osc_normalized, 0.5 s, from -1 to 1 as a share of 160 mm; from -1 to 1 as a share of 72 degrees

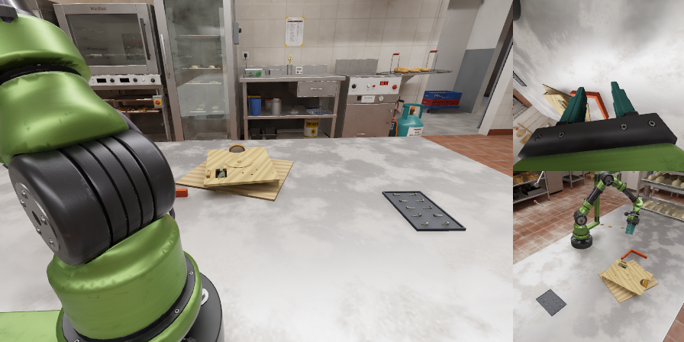R 269 248 90, 10 -50 -86, 15 86 -49, 46. Camera -174 -122 314, 90 -2 -43, -3 -100 -1

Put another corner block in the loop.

[-0.391, 0.262, -0.119, -0.006, -0.340, -0.297, 0.03]
